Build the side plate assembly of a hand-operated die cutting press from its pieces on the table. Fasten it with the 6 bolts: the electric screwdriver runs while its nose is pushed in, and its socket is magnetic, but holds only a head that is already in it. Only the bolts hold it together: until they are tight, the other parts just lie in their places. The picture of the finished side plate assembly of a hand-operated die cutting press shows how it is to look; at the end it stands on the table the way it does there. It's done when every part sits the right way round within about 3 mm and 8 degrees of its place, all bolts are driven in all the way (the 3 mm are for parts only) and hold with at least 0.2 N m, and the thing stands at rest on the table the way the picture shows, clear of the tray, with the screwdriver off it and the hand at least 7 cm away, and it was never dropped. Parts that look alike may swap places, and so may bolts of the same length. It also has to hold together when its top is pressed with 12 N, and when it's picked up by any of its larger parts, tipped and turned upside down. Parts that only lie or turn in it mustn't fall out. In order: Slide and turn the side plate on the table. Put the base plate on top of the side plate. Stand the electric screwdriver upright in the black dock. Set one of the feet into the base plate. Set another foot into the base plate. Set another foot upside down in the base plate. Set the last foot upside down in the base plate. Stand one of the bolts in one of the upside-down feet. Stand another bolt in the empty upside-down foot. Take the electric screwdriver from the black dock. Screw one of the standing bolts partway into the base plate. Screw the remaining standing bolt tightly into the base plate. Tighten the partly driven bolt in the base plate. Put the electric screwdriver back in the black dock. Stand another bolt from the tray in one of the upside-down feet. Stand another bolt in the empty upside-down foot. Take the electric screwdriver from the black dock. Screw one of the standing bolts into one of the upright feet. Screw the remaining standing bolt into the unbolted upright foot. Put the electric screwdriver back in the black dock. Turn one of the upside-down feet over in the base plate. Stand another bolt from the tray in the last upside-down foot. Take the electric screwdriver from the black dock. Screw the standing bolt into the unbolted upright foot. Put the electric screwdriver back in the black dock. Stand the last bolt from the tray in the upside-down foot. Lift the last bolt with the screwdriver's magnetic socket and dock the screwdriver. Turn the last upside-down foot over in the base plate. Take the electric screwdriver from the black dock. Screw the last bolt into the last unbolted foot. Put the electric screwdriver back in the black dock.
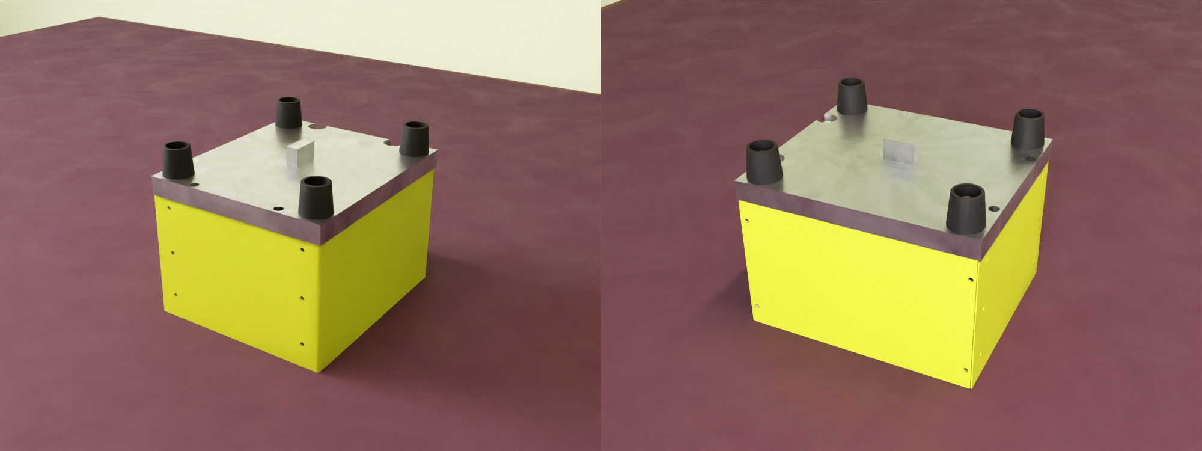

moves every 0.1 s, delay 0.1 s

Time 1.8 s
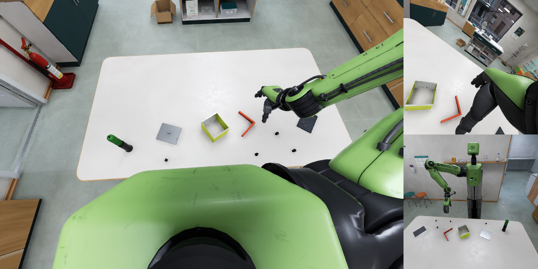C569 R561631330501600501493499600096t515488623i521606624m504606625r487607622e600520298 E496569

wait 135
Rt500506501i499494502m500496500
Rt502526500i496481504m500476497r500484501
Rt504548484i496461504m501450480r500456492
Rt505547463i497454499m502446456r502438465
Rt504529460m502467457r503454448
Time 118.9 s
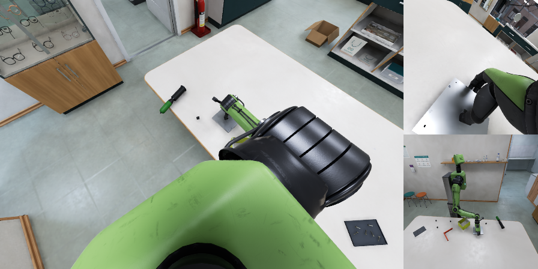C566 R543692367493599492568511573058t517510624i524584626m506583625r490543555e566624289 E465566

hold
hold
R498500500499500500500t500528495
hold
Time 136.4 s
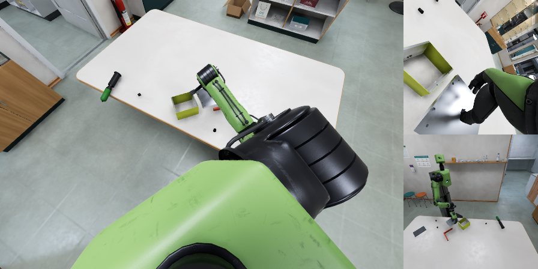C567 R508657383533594506462507592056t516511624i524584626m507581625r490543555e545625301 E465566

R476498500499494501500 B510501573
R483498500499495501500 B510501574
R491498498 B509501570
R500498497500500500500 B508501564
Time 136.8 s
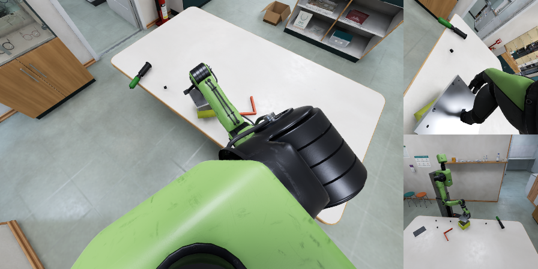C567 R498657383530595508454507588056t515512624i524584626m507581625r490543555e538626301 E465566

R508498498500502499500 B507501554
R516498499500504499500t501527495 B506500542
R523499500500506498500 B504500527
R528499499501507498500 B502500513
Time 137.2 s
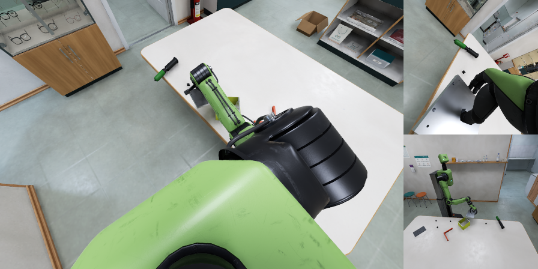C566 R501657383531595507456508589056t515512624i524584626m507581625r490543555e541626301 E465566

R530498498501507498500
R526499497501506498500
R517499498501504499500
R508499499500503499500
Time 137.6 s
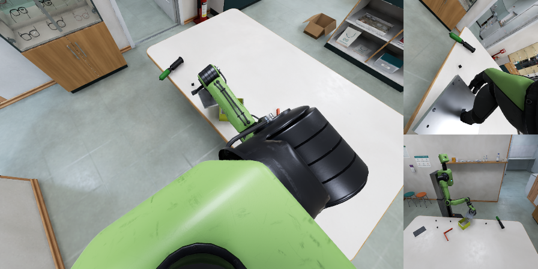C566 R513657383534594506465507594056t515512624i524584626m507581625r490543555e549624301 E465566

R502498500
hold
hold
Rm499489497
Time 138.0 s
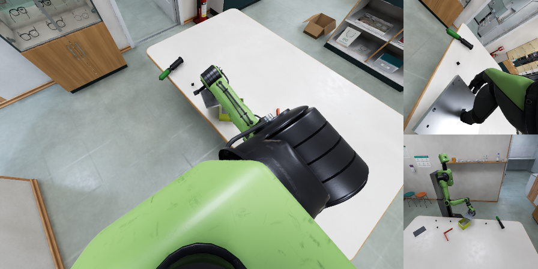C566 R515657383535594505468507594056t515512624i524584626m507581625r490543555e551624300 E465566

hold
hold
R502499500500501499500
R508500502500502499500
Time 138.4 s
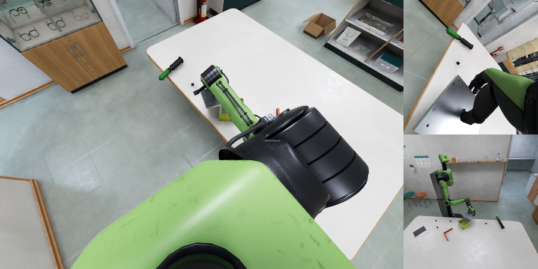C566 R515657383535593505468507594056t515512624i524584626m506581625r490543555e551624301 E465566

R516504505500505499500
R525507509500508499500
R533509510501511498500m500489498
R539508510501512498500
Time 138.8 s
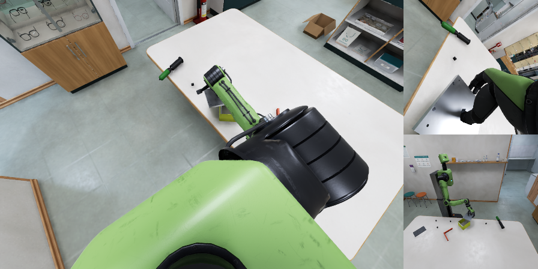C566 R522660385537593503475507597056t515512624i524584626m506581625r490543555e554622302 E465566

R542506509501513497500
R543504508502513497500
R541504506502513497500
R536503504501512498500
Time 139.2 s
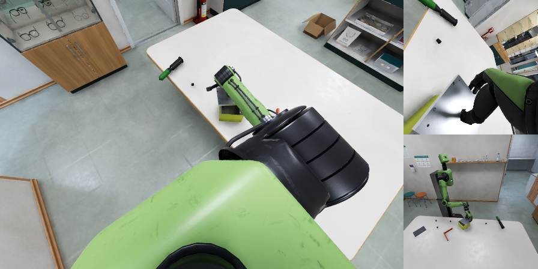C566 R539663389540592498494505600056t515512624i524584626m506581625r490543555e563618303 E465566

R527501503501509498500
R519501502501506499500
R511500501
R504498500500501499500
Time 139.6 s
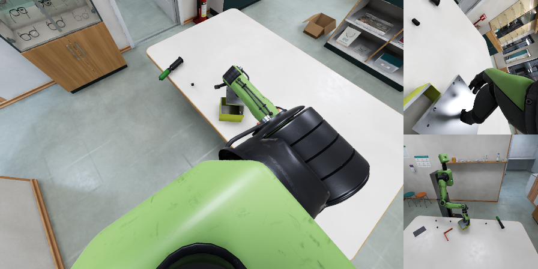C566 R552665390541591494508503600056t515512624i524584626m506581625r490543555e568615304 E465566

hold
hold
hold
hold
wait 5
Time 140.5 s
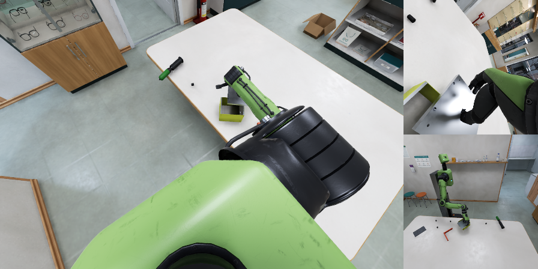C566 R553665390541591494509503600056t515512624i524584626m506581625r490543555e569615304 E465566

Rm499489497
hold
hold
hold
hold
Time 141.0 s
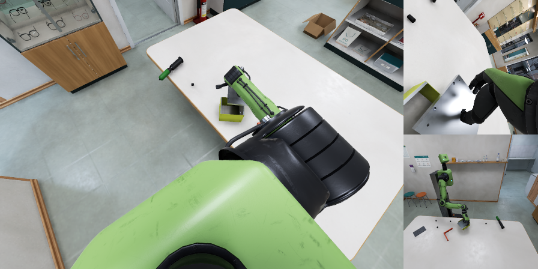C566 R553665390541591494509503600056t515512624i524584626m506581625r490543555e569615304 E465566

hold
hold
hold
hold
Rt500527495i499484498
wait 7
R498499498
R496500496499500501500
